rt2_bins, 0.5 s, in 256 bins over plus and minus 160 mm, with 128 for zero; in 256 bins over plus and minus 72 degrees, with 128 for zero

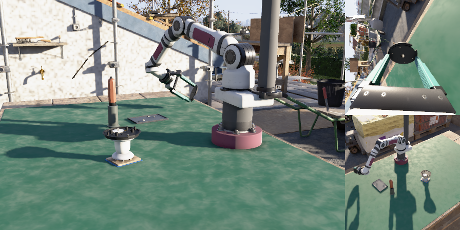R -49 -523 79, -82 -17 -54, 45 38 -81, 72. Camera 615 1044 391, -33 -91 -24, -94 34 -1

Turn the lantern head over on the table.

0 134 126 124 185 151 176 59
